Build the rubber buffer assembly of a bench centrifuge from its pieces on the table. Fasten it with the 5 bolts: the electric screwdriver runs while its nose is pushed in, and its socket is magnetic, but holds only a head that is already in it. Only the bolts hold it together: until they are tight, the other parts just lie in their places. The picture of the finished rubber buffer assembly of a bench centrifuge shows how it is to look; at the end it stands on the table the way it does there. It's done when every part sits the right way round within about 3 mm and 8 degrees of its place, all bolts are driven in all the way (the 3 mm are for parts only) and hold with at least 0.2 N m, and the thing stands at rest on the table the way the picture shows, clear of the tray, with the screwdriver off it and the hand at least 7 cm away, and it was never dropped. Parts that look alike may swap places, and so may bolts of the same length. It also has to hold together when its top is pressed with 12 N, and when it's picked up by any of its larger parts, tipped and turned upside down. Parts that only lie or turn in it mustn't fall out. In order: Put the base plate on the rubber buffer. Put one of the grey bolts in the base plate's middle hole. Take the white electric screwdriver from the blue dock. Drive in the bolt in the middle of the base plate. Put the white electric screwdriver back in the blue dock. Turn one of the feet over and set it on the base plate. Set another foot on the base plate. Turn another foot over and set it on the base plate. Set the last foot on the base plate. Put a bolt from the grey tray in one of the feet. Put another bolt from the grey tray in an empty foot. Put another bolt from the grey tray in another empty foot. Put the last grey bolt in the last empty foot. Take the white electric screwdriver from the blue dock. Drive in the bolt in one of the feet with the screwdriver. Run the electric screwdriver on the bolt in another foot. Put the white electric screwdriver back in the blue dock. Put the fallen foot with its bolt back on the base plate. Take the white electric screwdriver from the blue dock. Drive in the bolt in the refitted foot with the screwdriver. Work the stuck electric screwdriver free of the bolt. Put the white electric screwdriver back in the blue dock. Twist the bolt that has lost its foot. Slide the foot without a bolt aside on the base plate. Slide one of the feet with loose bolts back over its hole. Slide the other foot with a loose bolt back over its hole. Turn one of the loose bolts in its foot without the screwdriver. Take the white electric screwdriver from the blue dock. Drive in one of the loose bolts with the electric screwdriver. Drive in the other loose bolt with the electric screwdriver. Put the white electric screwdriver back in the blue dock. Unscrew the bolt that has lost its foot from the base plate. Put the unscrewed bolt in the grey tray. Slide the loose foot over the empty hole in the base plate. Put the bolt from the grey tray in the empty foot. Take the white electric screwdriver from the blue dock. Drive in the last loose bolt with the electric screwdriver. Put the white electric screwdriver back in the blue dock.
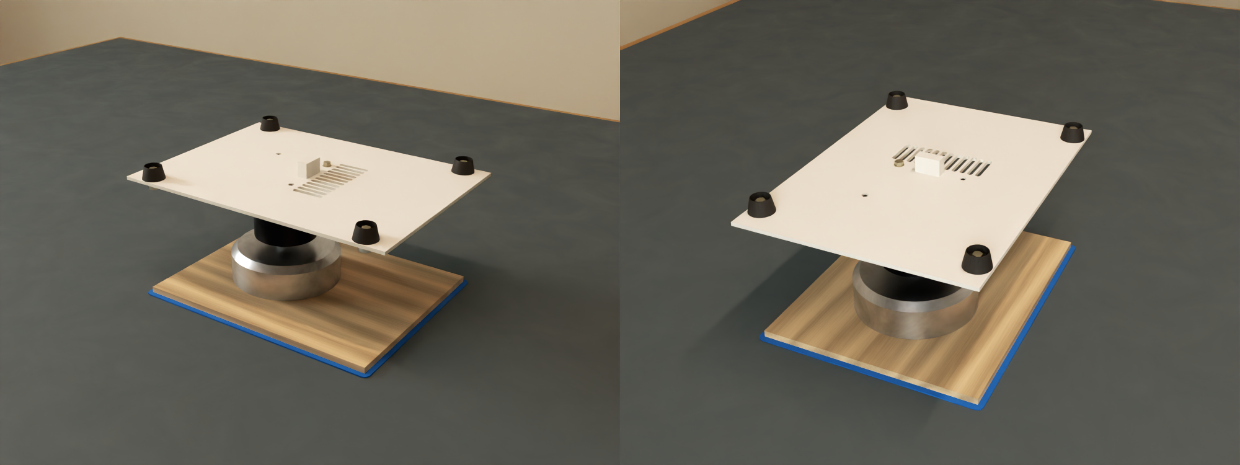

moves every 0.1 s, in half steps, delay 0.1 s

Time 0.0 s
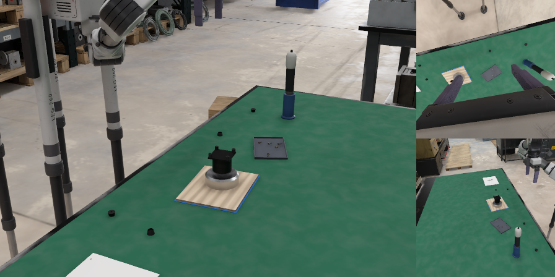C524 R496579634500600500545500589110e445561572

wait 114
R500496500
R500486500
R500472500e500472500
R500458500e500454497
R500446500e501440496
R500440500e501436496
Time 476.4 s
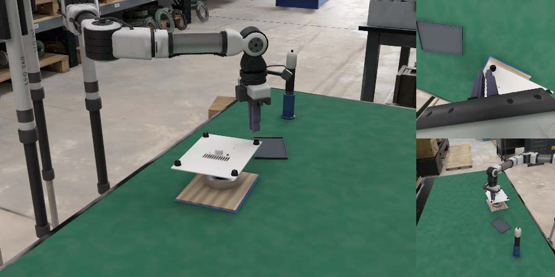C524 R526637572511599503531500405006e429578565

R496496509507500480500
R499500504
hold
hold
hold
hold
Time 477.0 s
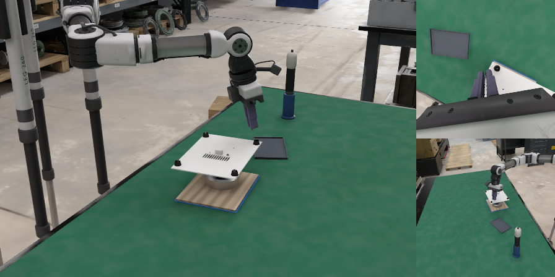C524 R526636573519598507531500405006e424580564

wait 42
R500502497
R502504491
R506508482499500502500
R509512474499500504500
R509514474
R508514476498500503500
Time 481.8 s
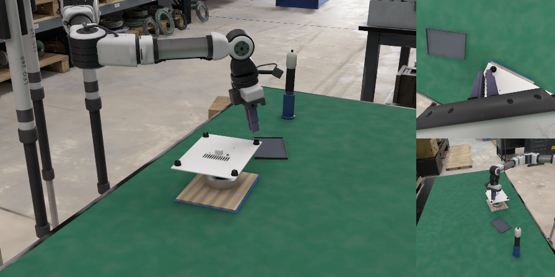C524 R527638569517598506531501405006e426581564

R505512484
R504510491
hold
hold
hold
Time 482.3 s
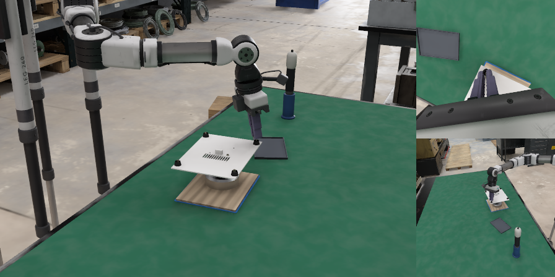C524 R528640566517598505531500405006e428581565

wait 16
R500502500
R502504501
R500506503
hold
hold
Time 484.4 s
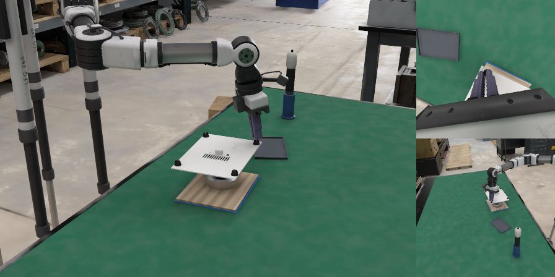C524 R528641567517598505531500405006e428582565

R498502499
hold
R498502499
hold
R497502498
R497502498499502504500
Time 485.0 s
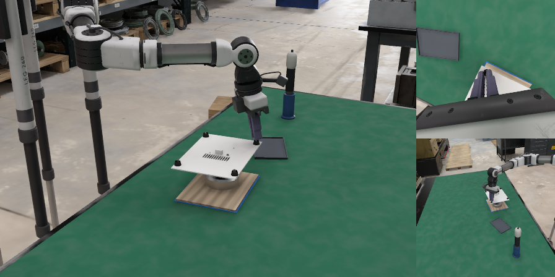C524 R528641567517598505531500405006e427582565

R498502499498502513500
R502504501494500521500
R502504501492500527500
R502506501491500528500
R503506502491500528500
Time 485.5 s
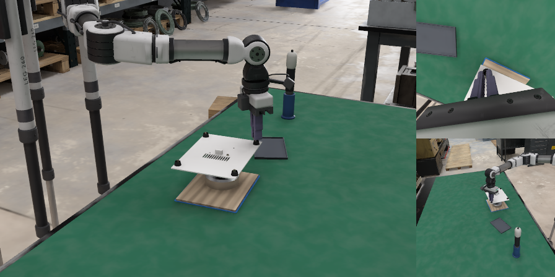C524 R528641566500600500531501405006e438578568

R503506502491500528500
R503508502491500528500
R503508502491500528500
R503508502492500524500
R504508501494500521500
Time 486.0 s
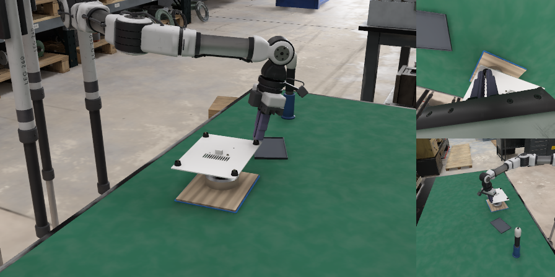C524 R529642567475597492530500405006e453575577

hold
hold
R504508498
hold
hold
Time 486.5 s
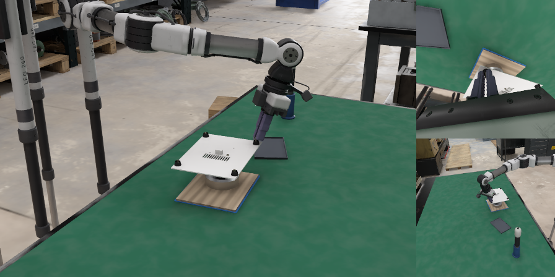C524 R529642567470595491530501405006e457575580

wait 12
R503504500
R503500500
R502494501501500496500
R499488504500500493500
R494484508504500485500
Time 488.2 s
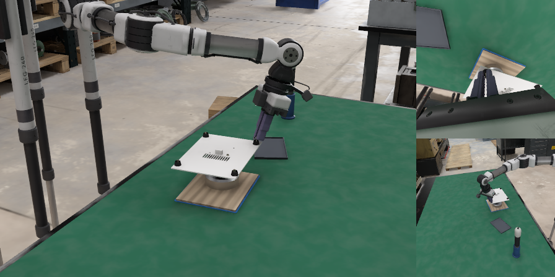C524 R529641567471595491530501405006e455575579

R492484511507500480500
R490488513511500473500
R494490515511500466500
R494492515512500461500
R494492515513500462500
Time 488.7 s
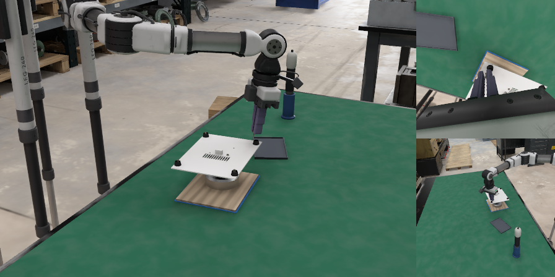C524 R527638570493600498531500405006e439575569

R494494515513500467500
R495496514510500470500
R497496510507500478500
R498496506505500486500
hold
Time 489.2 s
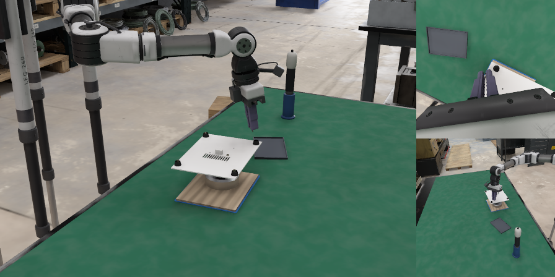C524 R526636573518598506531500405006e424579564

hold
hold
hold
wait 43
R502500494
R504504488
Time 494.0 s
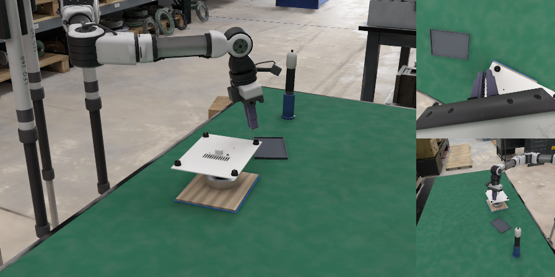C524 R526636573519598507531500405006e424580564

R508508479499500502500
R511514473498500503500
R511516473498500503500
R508516476498500503500
R504514485
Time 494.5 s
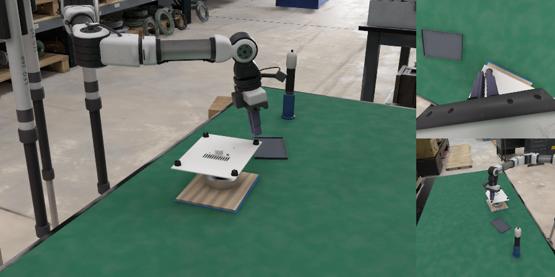C524 R528639567517598506531500405006e427580565

R502510494
hold
hold
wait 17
R498502499502498501500
hold
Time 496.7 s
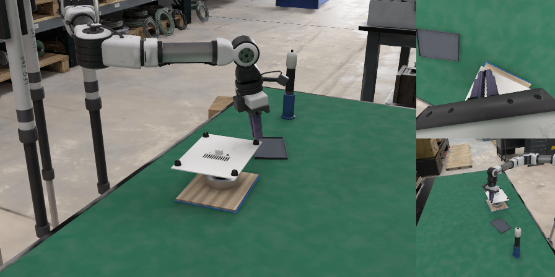C524 R528641566517598505531500405006e428581565

R498504499
R500504500
hold
R498500499
hold
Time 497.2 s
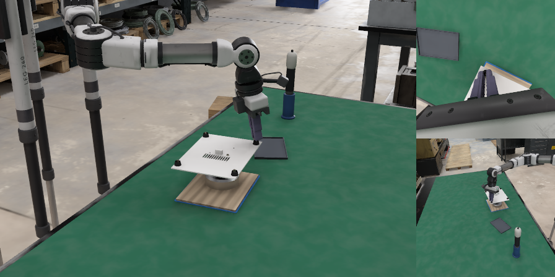C524 R528641566516598506531501405006e428581565

R498500499
hold
R498500499
R498500499497500508500
R500500500495500516500
R503500502492500524500
